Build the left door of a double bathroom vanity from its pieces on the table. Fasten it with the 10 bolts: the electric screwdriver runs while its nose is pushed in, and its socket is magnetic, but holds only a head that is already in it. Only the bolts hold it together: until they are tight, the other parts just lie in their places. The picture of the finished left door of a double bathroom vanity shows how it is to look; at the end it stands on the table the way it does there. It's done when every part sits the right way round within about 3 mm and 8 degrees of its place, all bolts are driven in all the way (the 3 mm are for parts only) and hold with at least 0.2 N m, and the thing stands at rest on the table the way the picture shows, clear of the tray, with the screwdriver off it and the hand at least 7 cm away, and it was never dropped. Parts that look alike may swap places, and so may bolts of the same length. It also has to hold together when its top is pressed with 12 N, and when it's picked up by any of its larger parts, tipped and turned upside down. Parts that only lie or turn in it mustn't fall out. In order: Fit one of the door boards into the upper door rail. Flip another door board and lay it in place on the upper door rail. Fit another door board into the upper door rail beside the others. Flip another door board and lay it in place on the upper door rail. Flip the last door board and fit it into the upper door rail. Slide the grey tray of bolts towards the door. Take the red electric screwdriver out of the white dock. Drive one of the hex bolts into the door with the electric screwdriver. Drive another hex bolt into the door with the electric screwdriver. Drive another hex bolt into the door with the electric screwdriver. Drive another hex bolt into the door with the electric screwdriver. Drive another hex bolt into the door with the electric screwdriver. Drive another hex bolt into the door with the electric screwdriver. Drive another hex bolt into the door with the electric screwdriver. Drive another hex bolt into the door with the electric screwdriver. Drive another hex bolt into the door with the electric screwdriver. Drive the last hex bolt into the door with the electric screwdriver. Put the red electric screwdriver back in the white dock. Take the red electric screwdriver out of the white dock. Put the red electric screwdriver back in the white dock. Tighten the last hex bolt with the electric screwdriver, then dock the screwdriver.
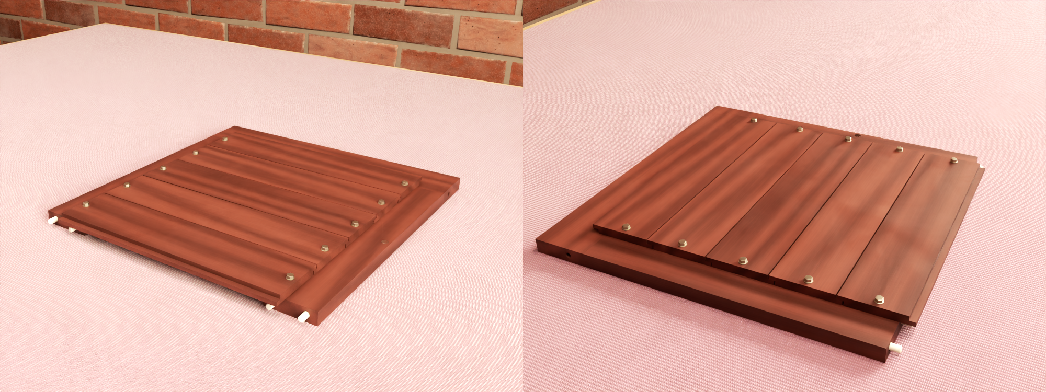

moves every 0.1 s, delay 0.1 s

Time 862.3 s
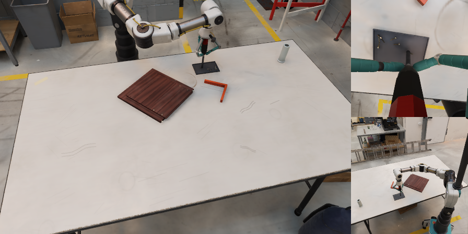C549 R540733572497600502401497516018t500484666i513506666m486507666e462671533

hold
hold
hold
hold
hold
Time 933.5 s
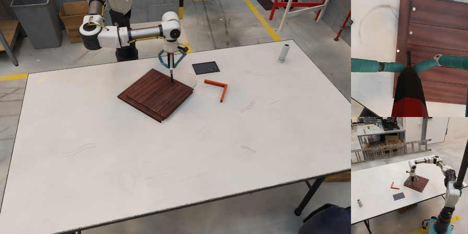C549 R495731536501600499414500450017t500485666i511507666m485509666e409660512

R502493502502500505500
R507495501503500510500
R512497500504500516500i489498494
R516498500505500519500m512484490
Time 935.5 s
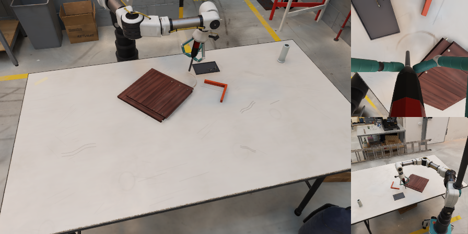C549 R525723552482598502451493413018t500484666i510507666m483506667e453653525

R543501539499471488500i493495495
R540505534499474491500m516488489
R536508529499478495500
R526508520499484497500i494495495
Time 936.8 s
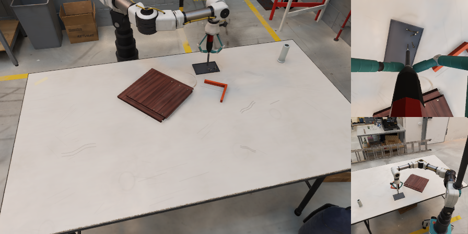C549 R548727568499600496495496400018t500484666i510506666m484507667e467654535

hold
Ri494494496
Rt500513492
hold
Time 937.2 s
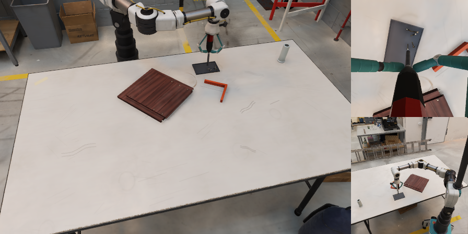C549 R548727568499600496495496400018t500484666i511506666m484507667e467654535

Ri494494495
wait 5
Ri495494496
hold
hold
hold
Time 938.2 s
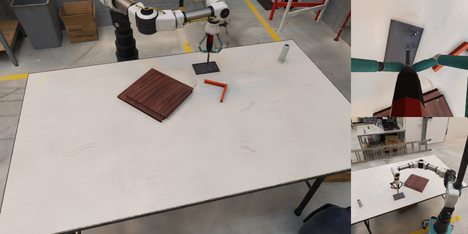C549 R548727568499600496495496400018t500484666i511506666m484507667e467654535

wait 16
R499501501500500501500
R500507502
R501513502500500502500
R501515502
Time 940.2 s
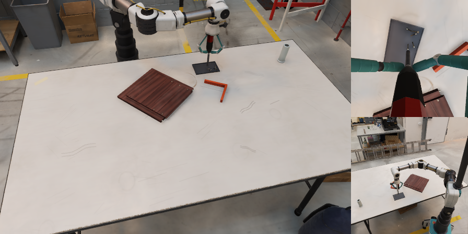C549 R548729568498600496495496400018t500484666i511506666m484507667e468655535

R501512502500500501500
R500509502
R499505502
R499502501
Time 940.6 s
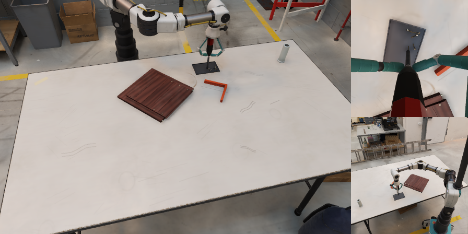C549 R548733568497600497495496400018t500484666i511506666m484507667e469657536

hold
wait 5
R499498501500500500500
hold
R498499501500505500500
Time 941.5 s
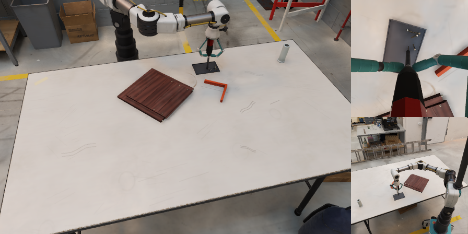C549 R548733568497600497495497400018t500484666i511506666m484507667e469657536

R496499500500512500500
R493499499500519500500
R492498498500522500500
R491498498500524500500
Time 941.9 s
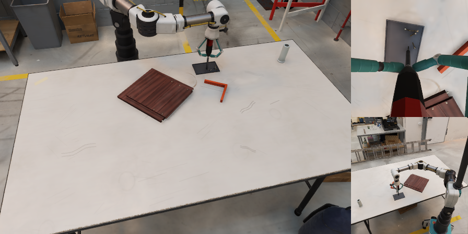C549 R546733567497600497479497402018t500484666i512506666m485507666e467658535

R492499499500524500500
R492499499500524500500
R492498499500524500500
R491498499500524500500
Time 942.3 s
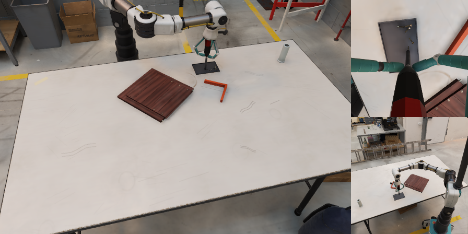C549 R544733567496600498454497411018t500484666i512506666m485507666e465658533

R491499499500525500500
R492499499500525500500
R492499498500524500500m516487488
R492498499500524501500
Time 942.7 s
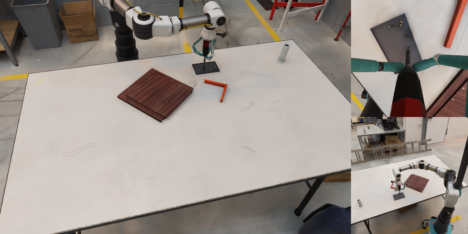C549 R542733567496600499434497425018t500484666i512505666m484507666e464659532

R492499499500524501500
R492499499500524501500i495495496
R491499499500524500500
R491498499500524500500
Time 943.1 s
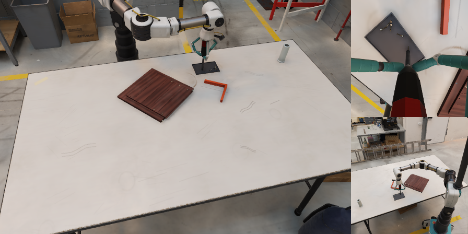C549 R539733566496600501415497448018t500484666i512506666m485507666e461660530

R491498499499524500500
R492498499499524500500
R492499499499524500500
R491499499500525500500
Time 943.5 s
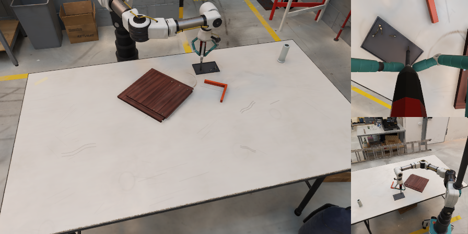C549 R537733566496600501404497473018t500484666i512506666m484507667e458660528

R491499499500525500500
R491498500500524500500
R492499500500524500500
R492499500500524500500
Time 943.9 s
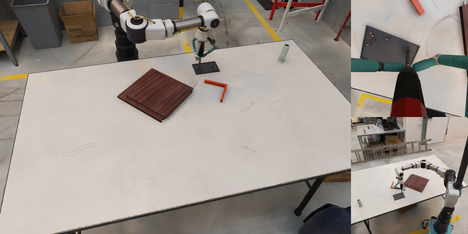C549 R535733565497600502400497496018t500484666i512506666m484507666e456661527

R492499499500524500500
R492498499500524500500
R492498499500524500500
R492498498501524501500
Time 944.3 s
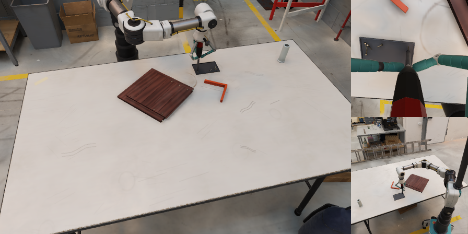C549 R533733565498600503403497523018t500484666i512506666m484507667e453661525

R493499498501522501500
R495499496500519501500
R497499494500515500500
R498499494500510500500
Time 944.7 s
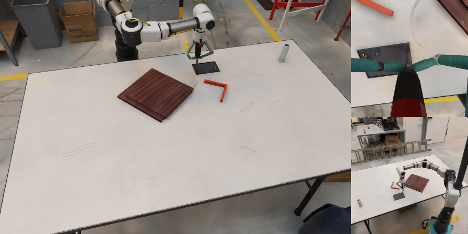C549 R531733564498600504411496546018t500484666i512505666m484507667e451662524

R499499496500506500500
Rm515487488
Rm516487488
hold
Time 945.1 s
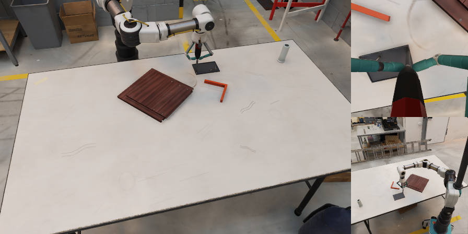C549 R531733562499600505415497552018t500484666i512505666m484507666e450662523

hold
Re500513504
R499498501
R499497502
R499494502499499500500
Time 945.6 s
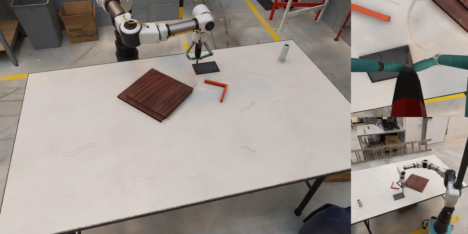C549 R531733562499600505415497552018t500484666i512505666m484507666e449664524

R499491505496496500500
R499488508493491500500
R500490514488484501500
R500494518484478502500i495495497
